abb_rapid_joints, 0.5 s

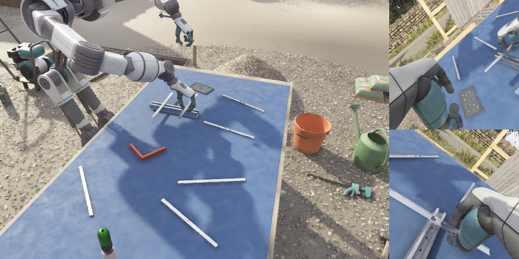R joints 106 35 -112 100 39 -59 88, 762 -76 70, 0 -1 -100, 100 0 0, 10, tips 21 42 153, 33 73 154, 9 72 155. L joints 113 76 -95 127 63 -58 43, 621 297 284, 0 0 -100, -97 26 0, 13, tips 24 -34 133, 26 -81 136, 9 -54 93. Torso joints 486. Base. Camera 1234 -1428 968, -24 77 -59, 95 31 2
T_ROB_R: MoveAbsJ [106.1,34.7,-111.6,100.0,39.3,-58.9,87.5], vmax, fine, tool0;
T_ROB_R: g_MoveTo 10.0;
T_ROB_R: Set_thumb [21.2,41.9,152.8];
T_ROB_R: Set_index [33.3,72.6,154.4];
T_ROB_R: Set_middle [9.3,71.9,154.5];
T_ROB_L: MoveAbsJ [112.9,75.8,-94.5,126.7,63.5,-58.1,43.5], vmax, fine, tool0;
T_ROB_L: g_MoveTo 13.0;
T_ROB_L: Set_thumb [24.1,-34.5,133.4];
T_ROB_L: Set_index [26.1,-81.4,135.6];
T_ROB_L: Set_middle [8.6,-54.3,92.7];
Set_torso [486.1];
Set_base [0.0,0.0,0.0];

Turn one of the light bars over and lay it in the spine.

T_ROB_R: MoveAbsJ [105.4,34.8,-112.3,99.7,37.4,-57.3,88.8], vmax, fine, tool0;
T_ROB_R: g_MoveTo 0.0;
T_ROB_R: Set_thumb [21.5,54.8,148.8];
T_ROB_R: Set_index [32.4,66.9,152.6];
T_ROB_R: Set_middle [8.9,64.9,151.5];
T_ROB_L: MoveAbsJ [112.8,75.8,-94.6,126.6,63.4,-58.0,43.5], vmax, fine, tool0;
T_ROB_L: g_MoveTo 13.5;
T_ROB_L: Set_thumb [24.1,-34.6,133.4];
T_ROB_L: Set_index [26.0,-81.5,135.7];
T_ROB_L: Set_middle [8.6,-54.5,92.8];
Set_torso [487.2];
Set_base [0.1,0.0,0.0];
